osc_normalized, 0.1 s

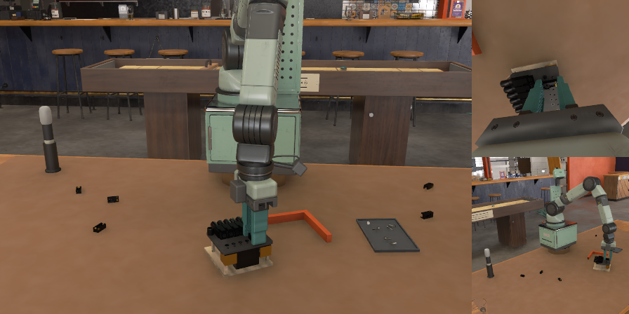R 469 31 69, 0 0 -100, 88 48 0, 28. Camera 1282 79 502, -94 -10 -32, -10 99 0

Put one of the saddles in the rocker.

[0.001, 0.000, -0.003, 0.000, 0.000, 0.000, 0.61]
